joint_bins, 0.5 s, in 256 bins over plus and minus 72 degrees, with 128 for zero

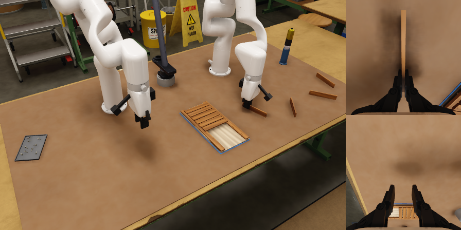R joints 35 -20 -36 139 -14 58 98, 432 -345 192, 0 0 -100, -100 -2 0, 36. L joints 36 5 -18 150 4 25 30, 413 226 30, 0 0 -100, 28 -96 0, 4. Camera 1214 -668 900, -67 39 -64, 51 86 -1

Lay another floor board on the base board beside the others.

128 128 128 128 128 128 128 103 128 116 127 127 119 141 135 0
